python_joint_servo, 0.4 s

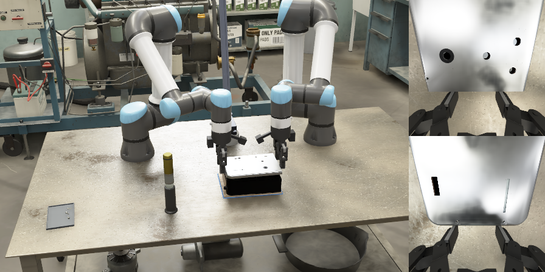R joints 27 6 122 128 91 119, 405 -99 101, 0 -1 -100, 100 -3 0, 66. L joints 23 4 124 128 91 111, 412 130 104, 0 2 -100, -100 3 0, 66. Camera 2127 -376 1045, -90 11 -43, 14 99 -3
right.servo_j([0.468, 0.110, 2.130, 2.232, 1.584, 2.068])
right.gripper.move(0.066)
left.servo_j([0.400, 0.072, 2.164, 2.227, 1.588, 1.942])
left.gripper.move(0.066)

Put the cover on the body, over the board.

right.servo_j([0.470, 0.114, 2.127, 2.237, 1.574, 2.077])
left.servo_j([0.400, 0.075, 2.168, 2.243, 1.571, 1.937])
